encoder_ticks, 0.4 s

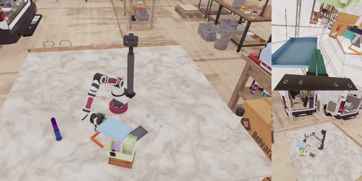R joints -8 46 94 -39 -130 75, 385 290 334, -21 95 23, -96 -17 -20, 1. Camera 1042 869 1292, -65 -43 -63, -57 82 3
1962,2575,3117,1610,569,2905,1

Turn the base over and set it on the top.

1956,2699,3149,1587,479,2959,0
